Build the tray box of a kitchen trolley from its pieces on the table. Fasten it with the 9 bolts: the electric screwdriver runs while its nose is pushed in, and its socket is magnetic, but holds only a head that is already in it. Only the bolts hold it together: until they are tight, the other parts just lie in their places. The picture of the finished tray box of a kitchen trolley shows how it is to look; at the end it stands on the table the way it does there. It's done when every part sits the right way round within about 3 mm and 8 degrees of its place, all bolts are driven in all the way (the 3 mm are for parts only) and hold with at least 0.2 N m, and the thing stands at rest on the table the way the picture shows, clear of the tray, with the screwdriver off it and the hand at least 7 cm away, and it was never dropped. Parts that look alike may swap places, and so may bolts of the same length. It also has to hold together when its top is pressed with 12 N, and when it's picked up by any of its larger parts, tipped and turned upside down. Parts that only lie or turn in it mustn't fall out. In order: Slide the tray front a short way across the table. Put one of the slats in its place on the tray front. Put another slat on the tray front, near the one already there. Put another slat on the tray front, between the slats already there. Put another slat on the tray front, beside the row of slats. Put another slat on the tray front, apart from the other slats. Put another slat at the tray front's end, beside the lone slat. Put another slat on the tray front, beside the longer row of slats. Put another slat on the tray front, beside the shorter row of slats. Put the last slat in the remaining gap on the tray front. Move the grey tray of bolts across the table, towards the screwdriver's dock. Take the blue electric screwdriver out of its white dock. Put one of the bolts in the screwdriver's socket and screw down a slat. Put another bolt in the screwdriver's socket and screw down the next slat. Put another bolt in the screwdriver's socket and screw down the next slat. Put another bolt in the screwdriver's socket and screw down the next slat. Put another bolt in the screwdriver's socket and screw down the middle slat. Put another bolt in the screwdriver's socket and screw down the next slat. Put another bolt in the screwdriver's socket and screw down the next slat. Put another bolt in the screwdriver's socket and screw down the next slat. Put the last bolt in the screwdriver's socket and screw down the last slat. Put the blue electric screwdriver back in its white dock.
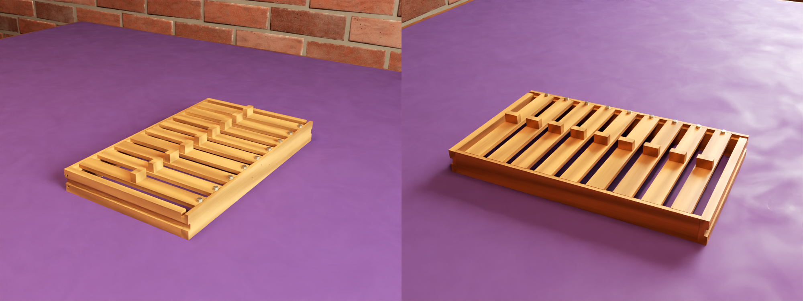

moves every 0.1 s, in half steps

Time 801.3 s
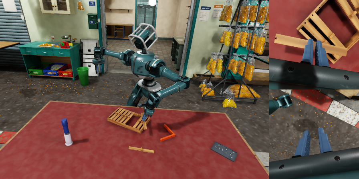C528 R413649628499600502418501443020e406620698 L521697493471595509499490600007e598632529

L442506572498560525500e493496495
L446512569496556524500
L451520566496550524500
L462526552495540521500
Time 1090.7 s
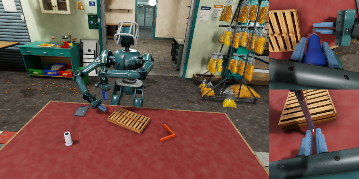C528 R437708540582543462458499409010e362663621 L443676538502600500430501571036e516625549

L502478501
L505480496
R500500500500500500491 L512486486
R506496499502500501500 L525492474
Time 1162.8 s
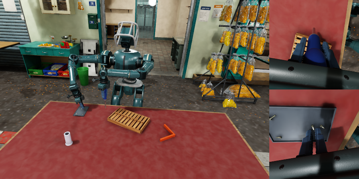C528 R386711552526597505478501598008e357619610 L443673534501600499539500592036e515625549

R498508499e498516503
R501506498
R502506501e495516507
R500504500
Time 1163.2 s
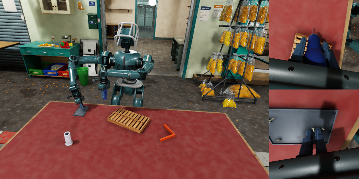C528 R386712551526597505478501598008e357622610 L443673534501600499539500592036e515626549

R499506502
R500504500e497512505
R500500500e500500500
hold
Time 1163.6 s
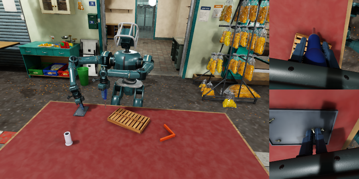C528 R385713552525597505478501598008e357623611 L443673534501600499539500592036e515626549

hold
hold
hold
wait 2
R503500499
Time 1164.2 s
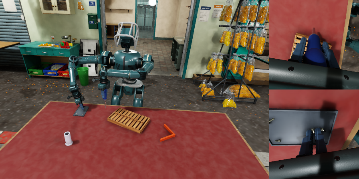C528 R385713551525597505478501598008e357622611 L443673534501600499539500592036e515625549

hold
R504500501e498508503
R503500499500500500492
R500500500
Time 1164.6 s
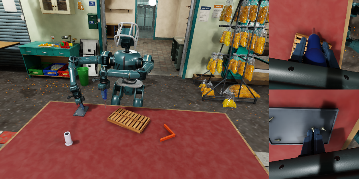C528 R386713551525597505478501598003e357623611 L443673534501600499539500592036e515626549

hold
hold
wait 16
R500496500
R500490500
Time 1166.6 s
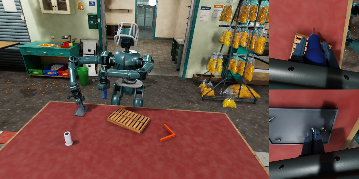C528 R386713551525597505478501598002e357623611 L443673534501600499539500592036e515626549

R502476501498498499500e492502516
R504460501495492497500e488506525
R511450498492484494500e485506529
R522444493486472488500
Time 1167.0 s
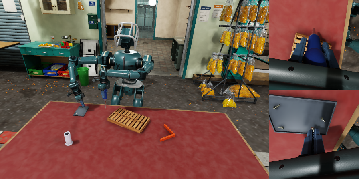C528 R388703551528596502470506595002e354624616 L443673534501600499539500592036e515626549

R530450491479460485500
R538468490472452484500
R543480486468446483500
R543494486466446482500
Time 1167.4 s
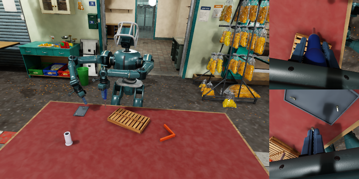C528 R396697550540591495440530574002e353625619 L443673534501600499539500592036e515625549

R543498486462446484500
R542500488460448485500
R544498489457448485500
R544498489455450488500
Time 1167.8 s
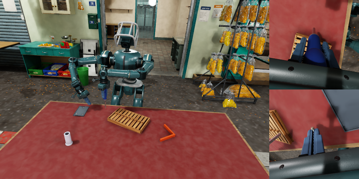C528 R405697548553584487423554534002e352629621 L443673534501600499539500592036e515625549

R542498488453452490500
R541496487452452492500
R542496488450454492500
R542496488448456494500
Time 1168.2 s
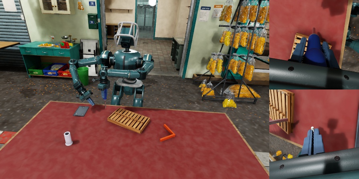C528 R413697546564574479423562485002e352635622 L443673534501600499539500592036e515625549

R542496488446458494500
R542496488445460496500
R542498488443462498500
R542500488442464499500
